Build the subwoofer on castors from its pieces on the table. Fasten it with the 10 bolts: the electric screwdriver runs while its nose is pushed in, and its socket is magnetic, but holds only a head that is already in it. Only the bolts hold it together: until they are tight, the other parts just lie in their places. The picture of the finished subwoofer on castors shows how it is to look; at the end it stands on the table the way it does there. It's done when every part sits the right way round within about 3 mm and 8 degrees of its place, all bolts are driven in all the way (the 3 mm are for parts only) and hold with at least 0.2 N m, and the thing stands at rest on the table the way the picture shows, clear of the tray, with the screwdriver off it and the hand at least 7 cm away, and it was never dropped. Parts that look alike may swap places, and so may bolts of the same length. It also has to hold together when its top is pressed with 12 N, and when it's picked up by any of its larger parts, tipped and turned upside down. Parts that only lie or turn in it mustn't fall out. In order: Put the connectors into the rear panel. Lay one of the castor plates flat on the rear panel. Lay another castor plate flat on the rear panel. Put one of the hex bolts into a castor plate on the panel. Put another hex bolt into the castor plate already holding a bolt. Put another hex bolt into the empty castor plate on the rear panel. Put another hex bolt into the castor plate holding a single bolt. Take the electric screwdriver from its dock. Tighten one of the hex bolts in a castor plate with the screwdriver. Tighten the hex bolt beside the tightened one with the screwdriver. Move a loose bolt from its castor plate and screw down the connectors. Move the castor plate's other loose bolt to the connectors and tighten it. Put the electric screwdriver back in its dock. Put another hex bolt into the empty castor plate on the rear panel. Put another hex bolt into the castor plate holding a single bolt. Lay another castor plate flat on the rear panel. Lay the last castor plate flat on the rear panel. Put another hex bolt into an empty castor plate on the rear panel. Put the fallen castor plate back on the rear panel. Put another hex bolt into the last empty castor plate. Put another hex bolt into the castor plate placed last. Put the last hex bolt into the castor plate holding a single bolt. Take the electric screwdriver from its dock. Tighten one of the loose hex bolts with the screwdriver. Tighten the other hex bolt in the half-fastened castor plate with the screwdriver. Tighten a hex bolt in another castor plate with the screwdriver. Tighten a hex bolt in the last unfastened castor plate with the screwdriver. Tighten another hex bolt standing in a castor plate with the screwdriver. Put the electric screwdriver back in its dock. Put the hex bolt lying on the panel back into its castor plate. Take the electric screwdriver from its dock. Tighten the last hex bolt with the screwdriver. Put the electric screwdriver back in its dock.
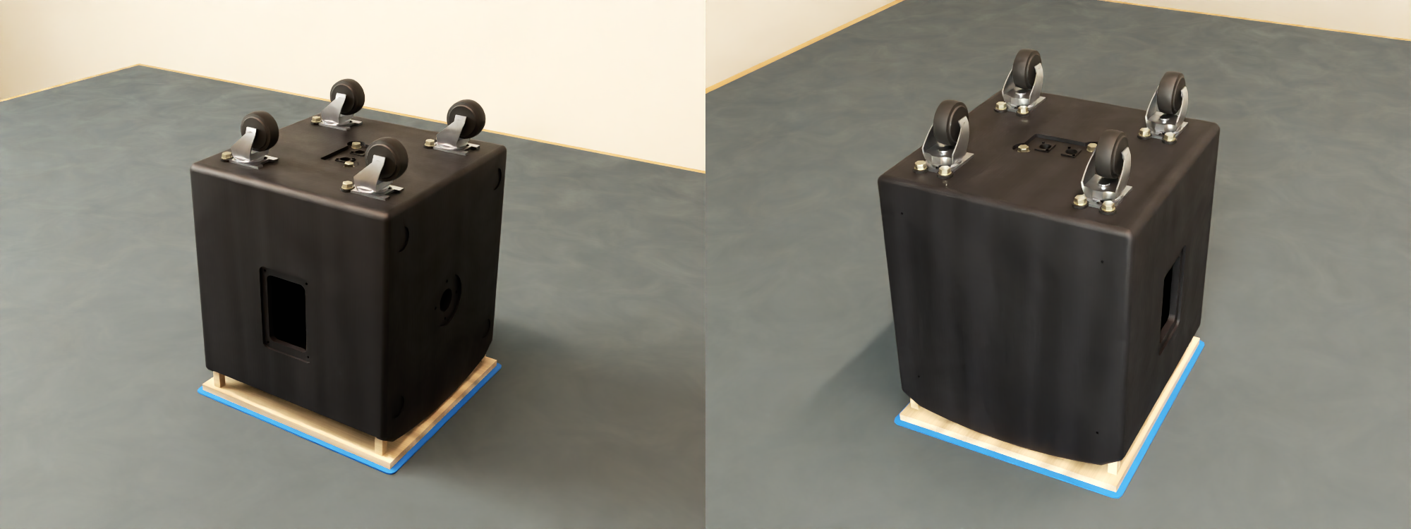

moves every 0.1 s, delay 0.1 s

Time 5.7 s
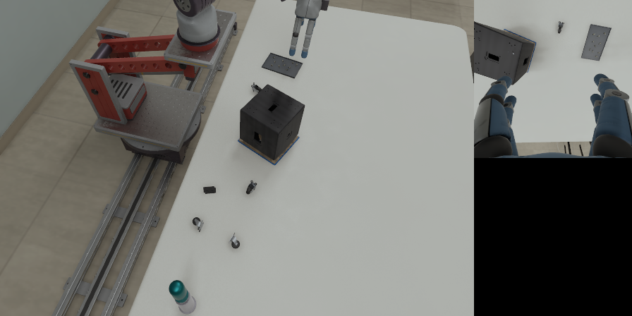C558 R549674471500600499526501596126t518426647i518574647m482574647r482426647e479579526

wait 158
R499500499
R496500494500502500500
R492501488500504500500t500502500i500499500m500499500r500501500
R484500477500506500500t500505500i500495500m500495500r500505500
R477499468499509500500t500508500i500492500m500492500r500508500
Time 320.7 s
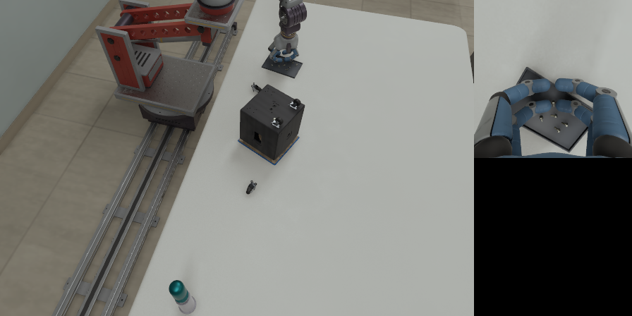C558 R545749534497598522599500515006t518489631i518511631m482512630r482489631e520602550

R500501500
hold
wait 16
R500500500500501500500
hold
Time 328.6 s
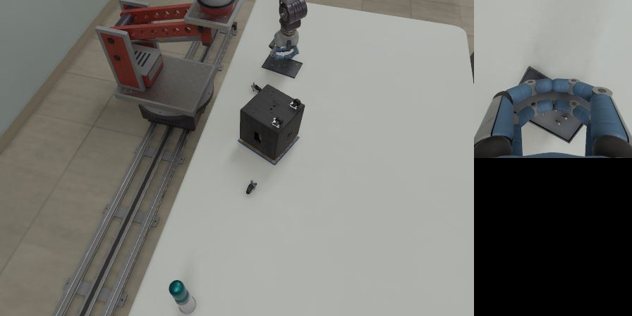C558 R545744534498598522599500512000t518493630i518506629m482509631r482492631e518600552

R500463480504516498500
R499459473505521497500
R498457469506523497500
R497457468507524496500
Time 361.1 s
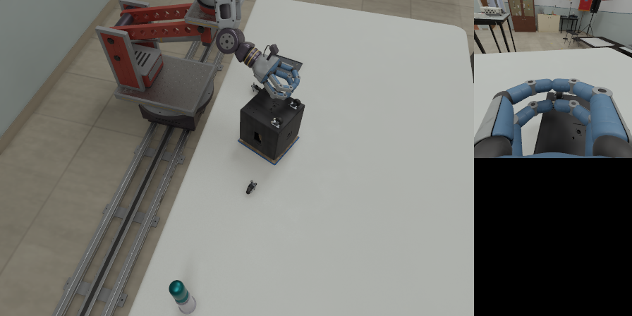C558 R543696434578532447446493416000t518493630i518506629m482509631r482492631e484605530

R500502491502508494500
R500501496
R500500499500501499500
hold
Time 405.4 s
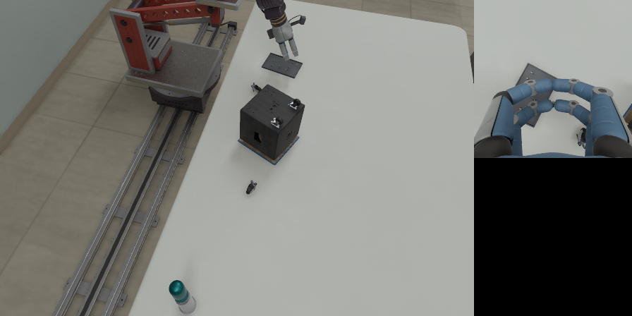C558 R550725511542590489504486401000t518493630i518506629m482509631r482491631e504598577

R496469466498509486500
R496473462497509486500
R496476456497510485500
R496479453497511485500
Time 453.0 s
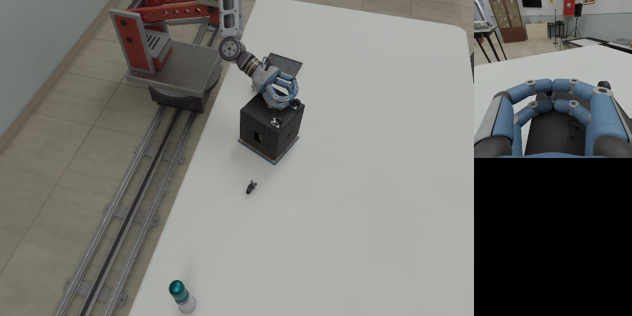C558 R542702430575527440438499422000t518493630i518507630m482509631r482491631e489631545

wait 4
R500501500
hold
R499501500m500497499
hold
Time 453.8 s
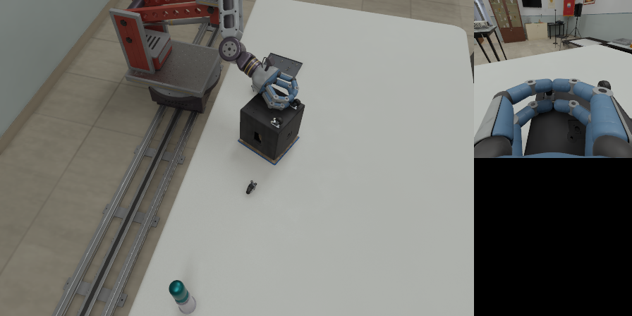C558 R542702430575527440438499422000t518493630i518507630m482509631r482491631e489631545

hold
Ri500501500m500498499r500502498
Rt500498500i500502501m500500499r500500499
Rt500496501i500504501m500502500r500498500
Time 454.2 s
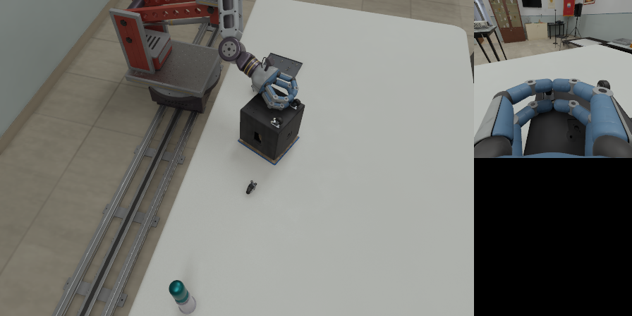C558 R542702430575527440438499422000t518493630i518507630m482509631r482491631e489631545

Ri500504501r500498500
Rm500502500r500498500
hold
hold
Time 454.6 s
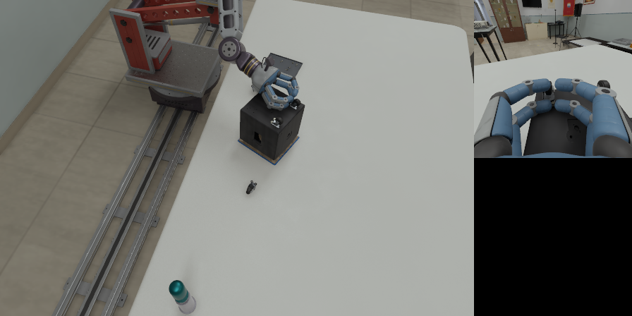C558 R542702430575527440438499422006t518489631i518511631m482510631r482490631e489631545

hold
hold
hold
hold
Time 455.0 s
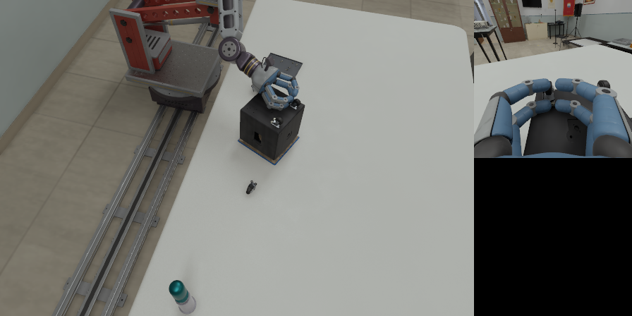C558 R542702430575527440438499422006t518489631i518511631m482511630r482489631e489631545

hold
hold
hold
hold
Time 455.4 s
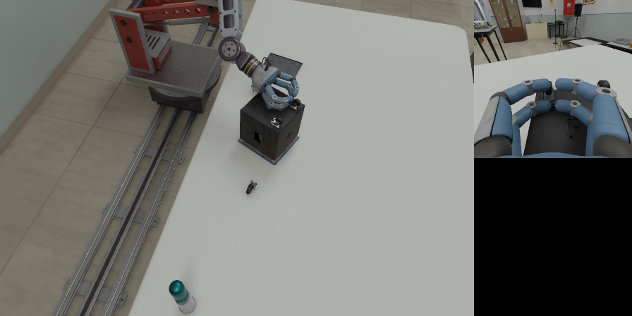C558 R542702430575527440438499422006t518489631i518511631m482511630r482489631e489631545

hold
hold
hold
hold
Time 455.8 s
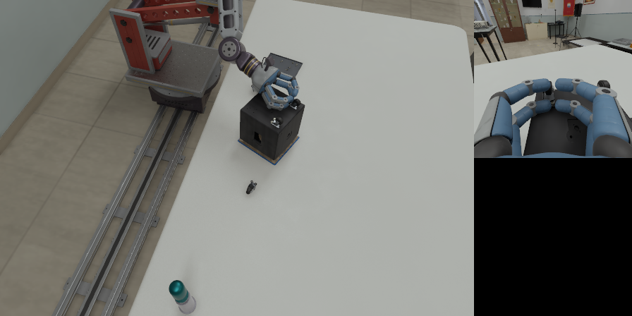C558 R542702430575527440438499422006t518489631i518511631m482511630r482489631e489631545

hold
hold
hold
hold
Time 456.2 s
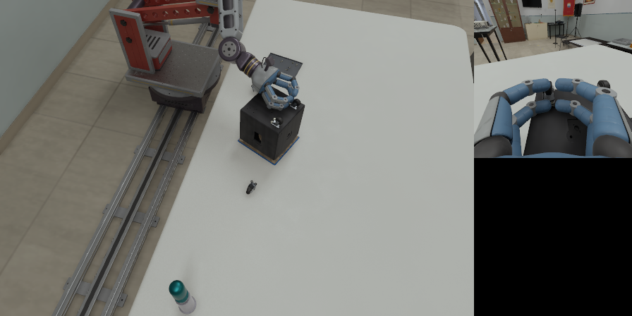C558 R542702430575527440438499422006t518489631i518511631m482511630r482489631e489631545

hold
hold
hold
hold
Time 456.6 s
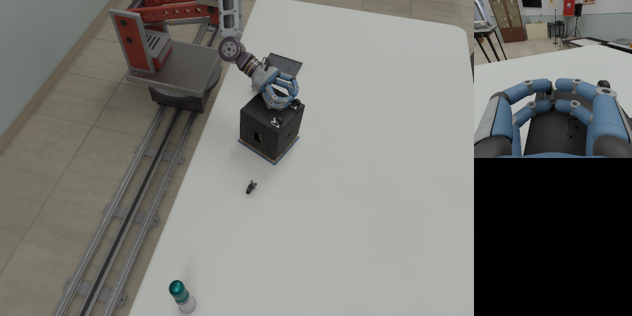C558 R542702430575527440438499422006t518489631i518511631m482511630r482489631e489631545

hold
hold
hold
hold
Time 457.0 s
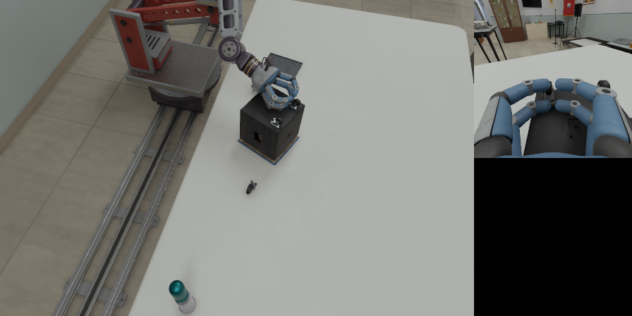C558 R542702430575527440438499422006t518489631i518511631m482511630r482489631e489631545

hold
hold
hold
hold
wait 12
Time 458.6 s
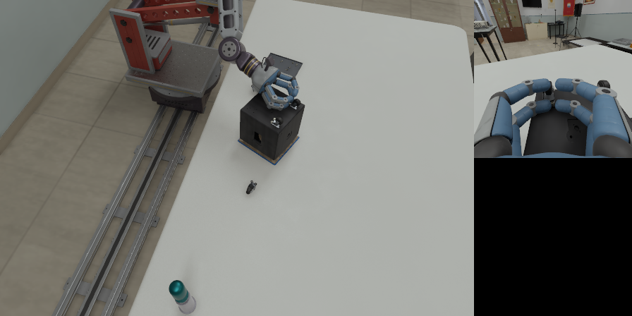C558 R542702430575527440438499422006t518489631i518511631m482511630r482489631e489631545

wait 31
R500498500
R500495500
R500492502
R500489506500499501500
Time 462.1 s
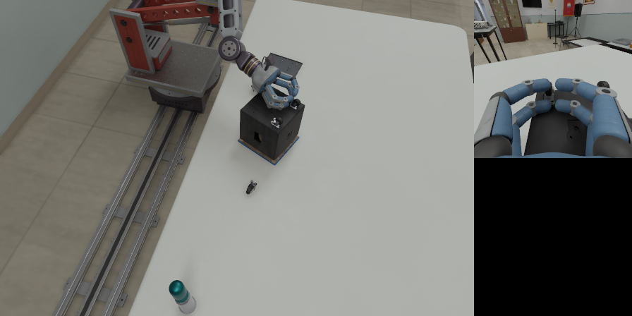C558 R542701430575527440438499422006t518489631i518511631m482511630r482489631e489631546

R501488514500497504500m500501500
R503489525501494508500
R505492536502491511500
R506498544503489513500
